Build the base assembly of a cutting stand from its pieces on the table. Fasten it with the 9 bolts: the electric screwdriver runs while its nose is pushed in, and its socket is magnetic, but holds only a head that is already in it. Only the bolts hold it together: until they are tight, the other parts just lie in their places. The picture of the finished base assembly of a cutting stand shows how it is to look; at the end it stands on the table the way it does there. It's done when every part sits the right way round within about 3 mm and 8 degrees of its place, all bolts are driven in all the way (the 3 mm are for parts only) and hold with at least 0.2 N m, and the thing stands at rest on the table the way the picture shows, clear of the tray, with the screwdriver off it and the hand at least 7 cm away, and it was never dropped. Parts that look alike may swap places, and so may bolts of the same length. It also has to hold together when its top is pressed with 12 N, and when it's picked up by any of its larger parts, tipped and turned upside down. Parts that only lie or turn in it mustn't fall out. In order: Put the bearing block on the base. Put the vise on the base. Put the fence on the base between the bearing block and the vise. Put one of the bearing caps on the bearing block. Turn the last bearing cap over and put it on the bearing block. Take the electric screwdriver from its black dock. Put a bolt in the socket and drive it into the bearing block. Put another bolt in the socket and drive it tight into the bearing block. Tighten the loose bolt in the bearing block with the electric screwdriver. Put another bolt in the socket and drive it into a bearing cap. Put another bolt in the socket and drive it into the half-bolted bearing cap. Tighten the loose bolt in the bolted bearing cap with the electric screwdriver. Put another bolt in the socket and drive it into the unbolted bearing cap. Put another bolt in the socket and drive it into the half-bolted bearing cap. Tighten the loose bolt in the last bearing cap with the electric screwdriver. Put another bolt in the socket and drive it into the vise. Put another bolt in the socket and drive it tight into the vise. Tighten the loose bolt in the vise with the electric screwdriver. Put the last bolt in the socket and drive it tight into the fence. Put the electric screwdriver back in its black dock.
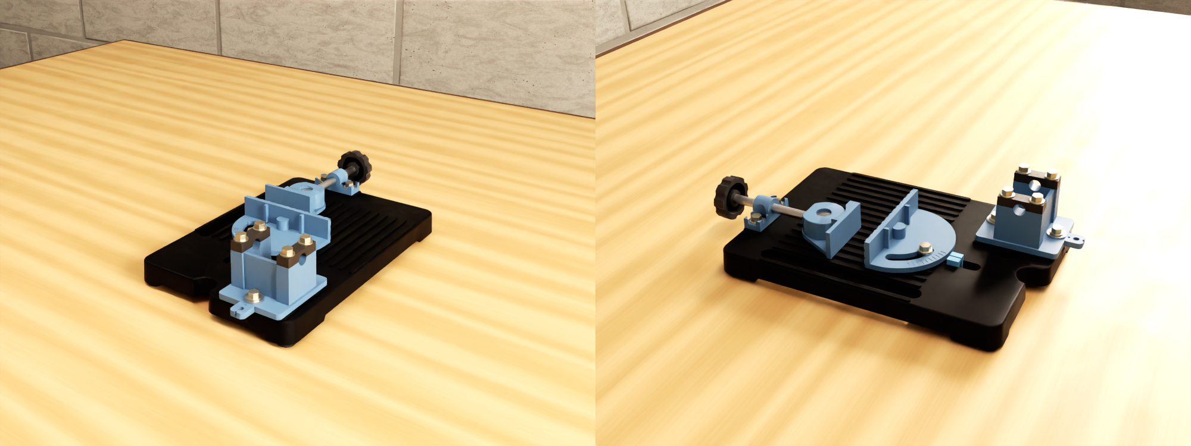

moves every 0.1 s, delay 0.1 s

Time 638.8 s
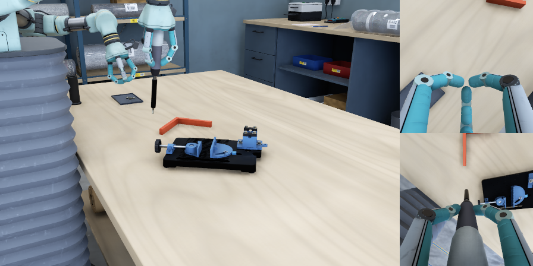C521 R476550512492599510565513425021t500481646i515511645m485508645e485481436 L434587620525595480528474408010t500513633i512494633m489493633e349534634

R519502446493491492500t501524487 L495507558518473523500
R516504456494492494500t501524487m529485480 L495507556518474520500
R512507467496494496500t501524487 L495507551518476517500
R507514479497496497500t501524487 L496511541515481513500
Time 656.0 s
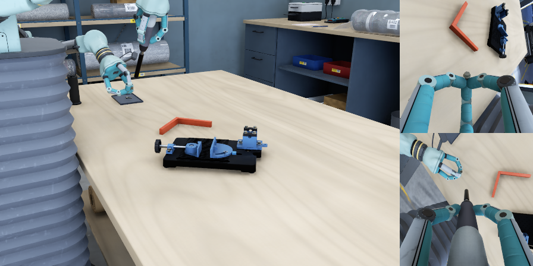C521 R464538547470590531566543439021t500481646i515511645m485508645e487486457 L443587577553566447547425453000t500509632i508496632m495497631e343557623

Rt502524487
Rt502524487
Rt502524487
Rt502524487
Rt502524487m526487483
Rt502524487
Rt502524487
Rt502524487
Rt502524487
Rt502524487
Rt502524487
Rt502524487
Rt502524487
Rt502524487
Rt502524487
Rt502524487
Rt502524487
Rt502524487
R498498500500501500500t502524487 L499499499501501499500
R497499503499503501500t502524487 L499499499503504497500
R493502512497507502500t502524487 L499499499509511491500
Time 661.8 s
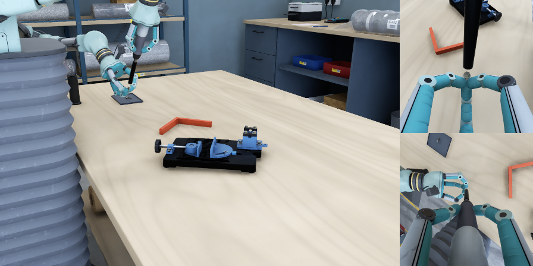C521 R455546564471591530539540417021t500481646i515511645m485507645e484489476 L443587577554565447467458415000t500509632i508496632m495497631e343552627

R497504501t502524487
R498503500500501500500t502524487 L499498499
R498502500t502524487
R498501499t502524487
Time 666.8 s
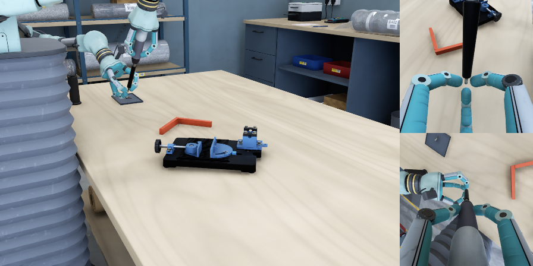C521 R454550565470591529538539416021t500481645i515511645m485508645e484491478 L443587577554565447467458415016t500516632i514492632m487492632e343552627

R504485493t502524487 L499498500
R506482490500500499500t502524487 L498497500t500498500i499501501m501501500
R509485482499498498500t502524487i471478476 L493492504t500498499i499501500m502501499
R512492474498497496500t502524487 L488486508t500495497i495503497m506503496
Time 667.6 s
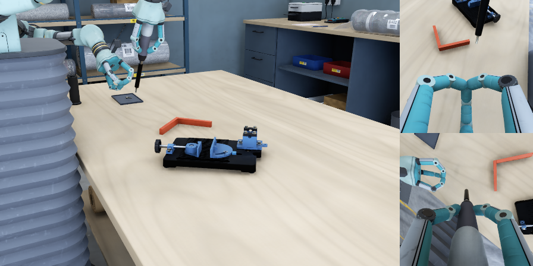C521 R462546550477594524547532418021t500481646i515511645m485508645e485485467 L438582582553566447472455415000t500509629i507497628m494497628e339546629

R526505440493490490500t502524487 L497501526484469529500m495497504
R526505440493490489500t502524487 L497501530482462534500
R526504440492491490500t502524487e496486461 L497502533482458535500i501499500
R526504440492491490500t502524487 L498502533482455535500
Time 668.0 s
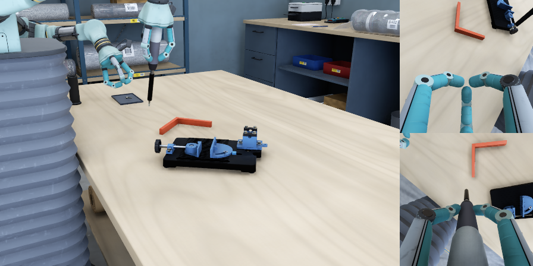C521 R472548528487598514560519422021t500481646i515511645m485508645e486481451 L437583592547575453525438426010t500514632i511494633m489494632e339543631

R525504442492491491500t502524487i470477475 L498502533483453534500
R523505445493491491500t502524487 L498503533485452533500
R519506453494492493500t502524487 L497503533486450531500
R514508464495494495500t502524487i471478476 L497503533488449530500e515500500
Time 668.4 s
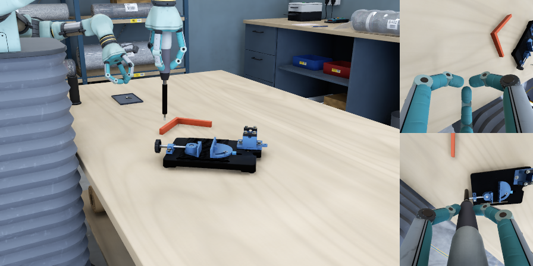C521 R482551507498600504570505429021t500481646i515511645m485508645e483477437 L436585605538584462582450471011t500514633i512493632m489494632e343541632

R508515478496496497500t502524487 L496503534489448528500
R503523490t502524487i470477475 L497503534490447527500
R499525496t502524487 L497504534492446526500
R499519499t502524487 L497504533493445524500
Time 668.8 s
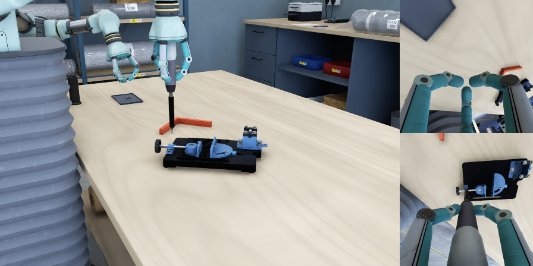C521 R485558499501600500573499432021t500481646i515511645m485508645e483479431 L435587618528591471591483537011t500514633i512493632m489494632e347541632

R499511499t502524487 L496503533495445522500
R498505499t502524487 L496503533496444521500
R498503499t502524487 L496502533498443520500
R498502499t502524487 L496503533500442518500
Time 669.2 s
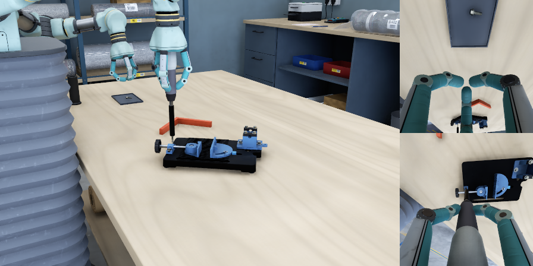C521 R485562499501600499573499432021t500481646i515511645m485508645e484482432 L434589631518597481547508588011t500514633i512493632m489494632e352540632

R499502499t502524487 L497503533502442516500
R499502499t502524487 L497503533503442515500e520491501
Rt502524487 L497503531504446513500e519485503
Rt502524487 L497503528505451510500e517483504
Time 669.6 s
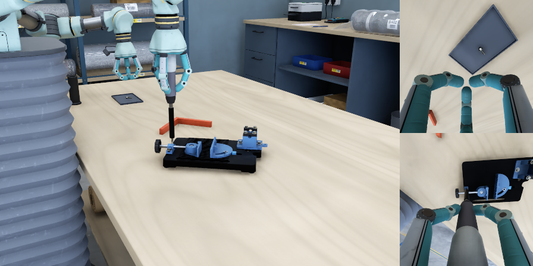C521 R485564499501600499573499432021t500481646i515511645m485508645e484483432 L432590644507599492474509596011t500514633i512493632m489494632e359538632

R499498499t502524487 L497508522505462507500
Rt502524487 L498516515504474504500
Rt502524487 L499525507502486502500
Rt502524487i470478475 L499532502
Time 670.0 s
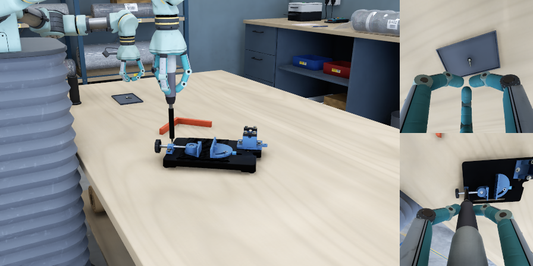C521 R485564499501600500573499432021t500481646i515511645m485508645e484484432 L432595652500600499435501576011t500514633i512493632m489494632e363535633

Rt502524487 L499529499
Rt502524487 L498520499
Rt502524487 L498509499
Rt502524487 L499502499
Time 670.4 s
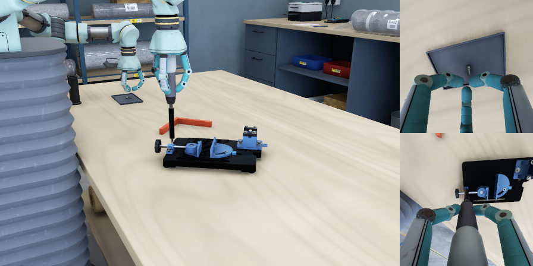C521 R485564499501600500573499432021t500481646i515511645m485508645e484484432 L431605652499600499433500574011t500514633i512493632m489494632e364540631

Rt502524487
Rt502524487
Rt502524487
Rt502524487
Rt502524487
Rt502524487
Rt502524487
Rt502524487
Rt502524487
Rt502524487
Rt502524487
Rt502524487
Rt502524487
Rt502524487
Rt502524487
Rt502524487
Rt502524487
Rt502524487
Rt502524487i470477475
Rt502524487
Rt502524487
Rt502524487
Rt502524487
R499500499t502524487
R499501499t502524487m525487484
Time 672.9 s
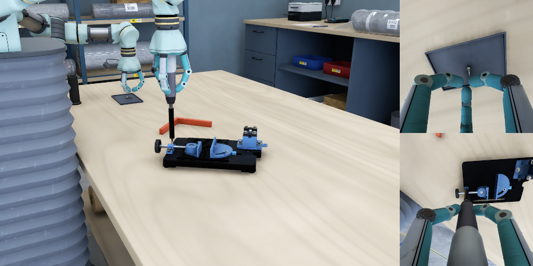C521 R485564499501600500573499432021t500481646i515511645m485508645e484484432 L431605652500600499433500574011t500514633i512493632m489494632e364541631

R499502499t502524487
R499501499t502524487
R498501499t502524487
R498501499t502524487
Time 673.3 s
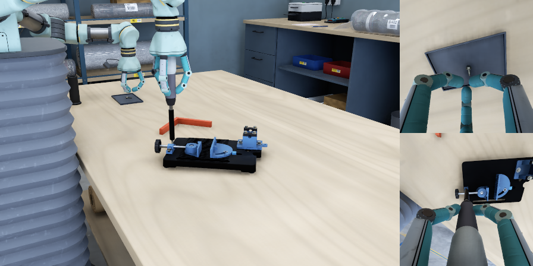C521 R485565499501600500573499432021t500480646i515511645m485507645e485484432 L431605652500600499433500574011t500514633i512493632m489494632e364541631

R499501499t502524487
R499500499t502524487
Rt502524487
Rt502524487
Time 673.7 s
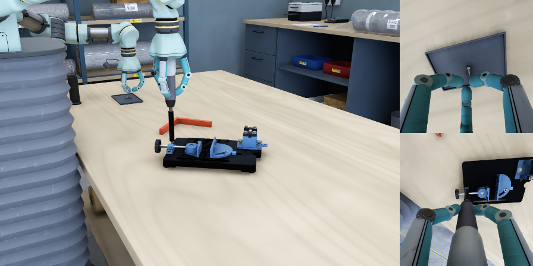C521 R485566499501600499573499432021t500480646i515511645m485507645e485485432 L431605652500600499433500574011t500514633i512493632m489494632e364541631

Rt502524487
Rt502524487
Rt502524487
Rt502524487
Rt502524487
Rt502524487
Rt502524487
Rt502524487i471477475
Rt502524487
Rt502524487
Rt502524487
Rt502524487
Rt502524487
Rt502524487
Rt502524487
Rt502524487
Rt502524487
Rt502524487
Rt502524487
Rt502524487
Rt502524487
Rt502524487
Rt502524487
Rt502524487
Rt502524487m525488483
R499499499t502524487 L499500499500499500500
R499500499t502524487 L499504500500496500500e504500499
R499501499t502524487 L498510502501494500500
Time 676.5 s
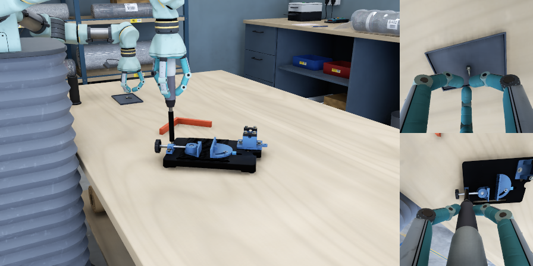C521 R484567499501600500573499432021t500480646i515511645m485507645e485485432 L431605652500600499432500574011t500514633i512493632m489494632e364541631

R499501499t502524487 L498514503501493500500e505502498
R499501499t502524487 L497516503501493500500
R499501500t502524487i471477476 L498513501500495499500
R499501500t502524487 L499510500t500495500i496502500m504502500
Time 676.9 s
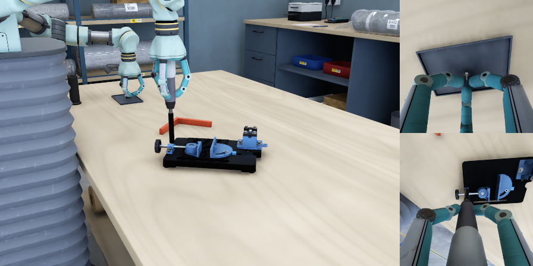C521 R484568499501600499573499432021t500480646i515511645m485507645e485486433 L431612654500600500426500567011t500514633i512493632m489494632e365542630

R500501499t502524487
R500501499t502524487 L499501499t500495500i496502500m504502500
R499501499t502524487 L499499499t500495500i496503500m504502500
R499500499t502524487i471477475 Lt500499499i499501499m501501499
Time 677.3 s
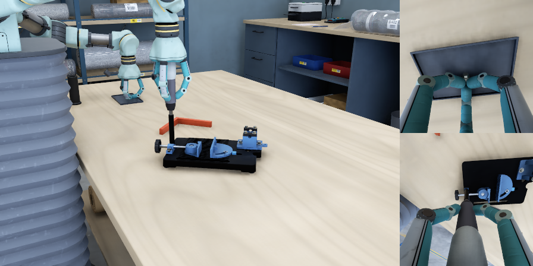C521 R485569499501600500573499432021t500480646i515511645m485507645e485486433 L431613654500600500425501567003t500509633i509495633m492495633e365543629

Rt502524487 Lt500497497i496503496m504503496
R499499499t502524487i471477476m525488484
Rt502524487 Lt500496498i495503497m505503497
Rt502524487
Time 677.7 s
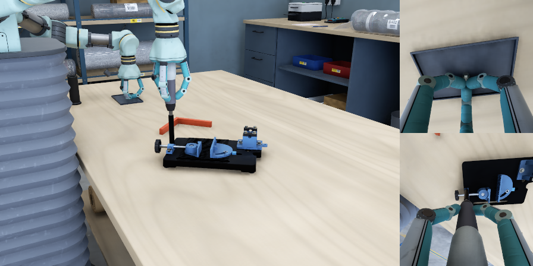C521 R484569500501600500573499432021t500480646i515511645m485507645e485487433 L431613654500600500425500567001t500508632i508495632m493496631e365543629

Rt502524487 Lm504502499
Rt502524487 Li495504497
Rt502524487
Rt502524487
Rt502524487
Rt502524487
Rt502524487
Rt502524487
Rt502524487
Rt502524487
Rt502524487
Rt502524487
Rt502524487
Rt502524487
Rt502524487 Li496505496
Rt502524487
Rt502524487 Lm503501498
R499500499t502524487 L499498499
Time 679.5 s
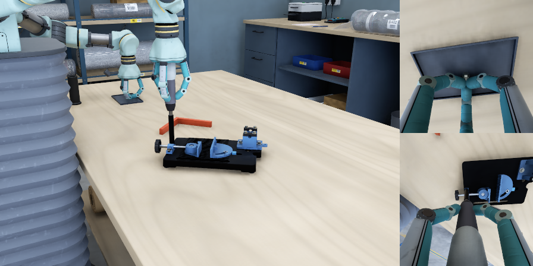C521 R484569499501600500573499432021t500480646i515511645m485507645e485487433 L431613654500600500425500567001t500508633i508495633m493496632e365543629

R499502499t502524487 L499494499
R499503499t502524487 L499489499m503501499
R500505499t502524487 L499483499t500496497
R500505499t502524487i472478477 L500476499
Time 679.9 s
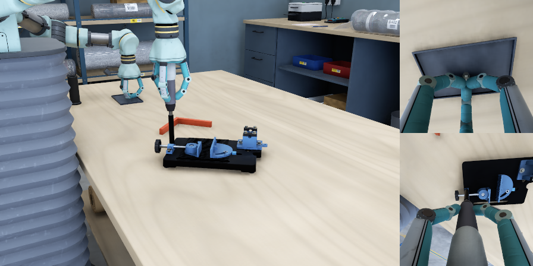C521 R484569500501600500573499432021t500480646i515511645m485507645e485487433 L431612654500600500425500567001t500508633i508495633m493496632e365542630

Rt502524487 L500465499
Rt502524487i471477476 L500457497500501500500
Rt502524487 L500453495499504500500
Rt502524487 L501458489498512498500
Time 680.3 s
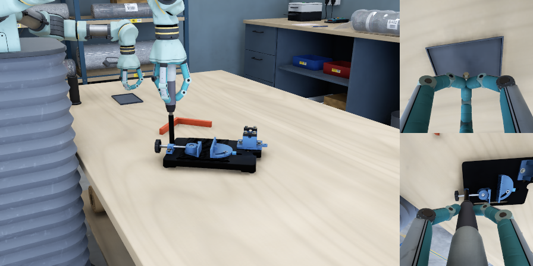C521 R484570500501600499573499432021t500481646i515511645m485507645e485487433 L431601654500600500426500567001t500508633i508495633m494496632e363537632

Rt502524487 L502469480496523495500
Rt502523487 L504481469494536491500
Rt502524487 L505491461493547486500
Rt502524487 L506496455494554483500
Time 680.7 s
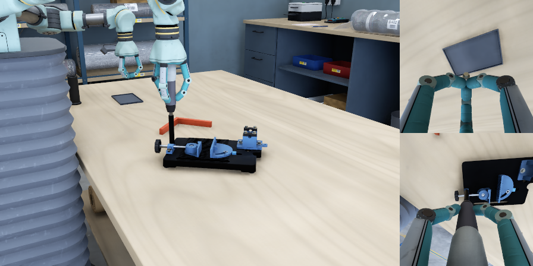C521 R485570500501600499573499432021t500480646i515511645m485507645e486487433 L432589647505600495445507583001t500508633i508495633m494496632e360531635

Rt502524487 L506497452496556480500
Rt502524487i472478477 L507497450498557477500
Rt502524487 L507498450500556475500
Rt502524487i471478476 L507498450503555472500m502501499
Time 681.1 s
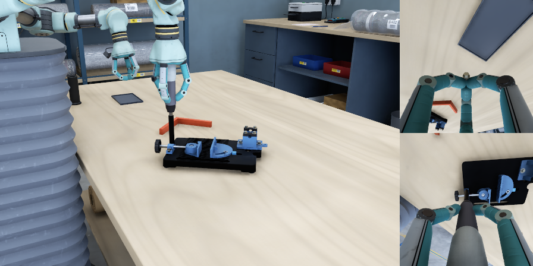C521 R484570500501600499573499432021t500481646i515511645m485507645e486487433 L435588630520596480514517598001t500508633i508495633m494496632e352533635

Rt502524487 L507498450505554470500
Rt502524487 L506498450507552468500
Rt502524487 L506498450509551466500
Rt502524487 L506499451511549464500
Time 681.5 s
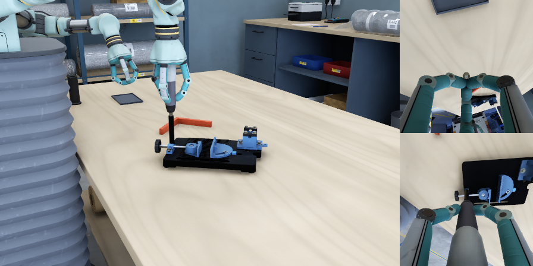C521 R484570500501600499573499432021t500481646i515511645m485508645e486488433 L438588610537586464580490559001t500508633i508495633m494496632e345537633

Rt502524487 L507498451513547462500
Rt502524487 L507499450515545461500
Rt502524487 L506498450517542459500i495505495
Rt502524487 L506499454517537460500
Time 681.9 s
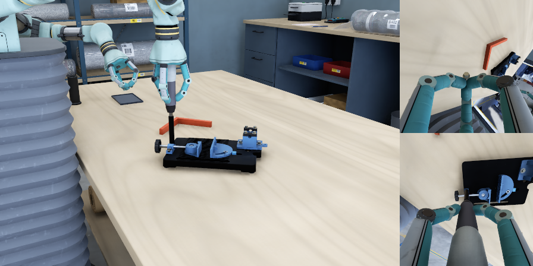C521 R484570500501600500573499432021t500481646i515511645m485508645e486488433 L441587594548574452586450509001t500508633i508495633m494496632e343541632

Rt502524487 L505499460515531464500i495505496m503502498
Rt502524487 L503499470512523472500
Rt502524487 L501499481508514482500
Rt502524487 L501499490505507491500
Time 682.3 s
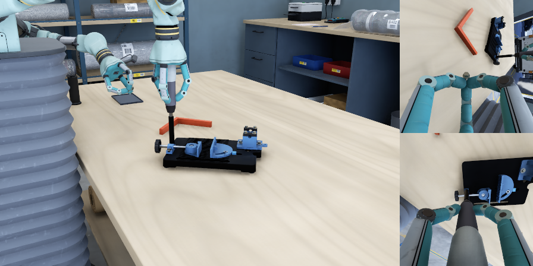C521 R484570500501600500573499432021t500480646i515511645m485507645e486488433 L443587579557560443551420467000t500508633i508495633m494496632e341547629

Rt502524487 L500500495502503496500
Rt502524487
Rt502524487 L499499499
Rt502524487
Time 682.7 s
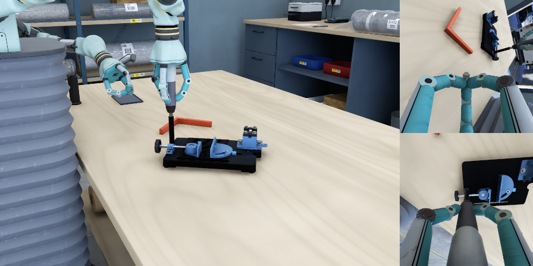C521 R485570500501600500573499432021t500480646i515511645m485507645e486488433 L443587576558557442541418461000t500508633i508495633m494496632e341549628

Rt502524487
Rt502524487
R499502499t502524487
R499506499t502524487
R499511499t502524487
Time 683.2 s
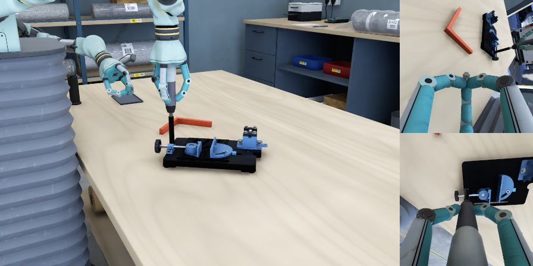C521 R484571500501600500573499432021t500481646i515511645m485508645e486488433 L443587576558557442541418461000t500508633i508495633m494496632e341549628

R499514499t502524487i472478477
R499517498i471481479m530484479
R500518498
Rt500524487
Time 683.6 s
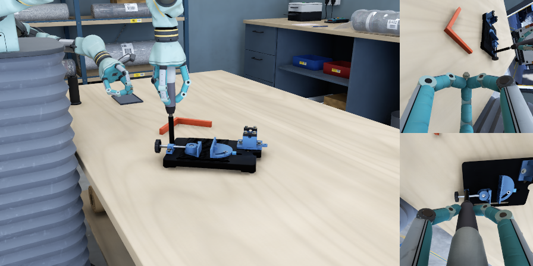C521 R484571500502600500573499432021t500481645i515512645m485508645e486488434 L443587576558557442541418461000t500508633i508495633m494496632e341549628

R501518498
R500519497
R500519497
hold
